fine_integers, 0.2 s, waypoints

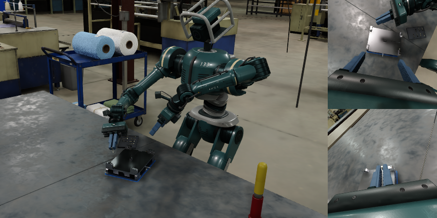R 633 -31 119, 64 60 -48, 59 -78 -21, 6. L 523 139 231, 20 -52 -83, -94 -35 0, 90. Base. Camera 1497 1092 816, -68 -65 -34, -70 72 3
63329,-3129,11873,-22748,-6046,-12193,604,52328,13883,23148,22434,-15507,6779,9000,0,0,0

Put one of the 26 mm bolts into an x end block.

65313,-1334,10647,-21824,-7419,-14348,0,52329,13889,23142,22427,-15503,6780,9000,0,-24,0
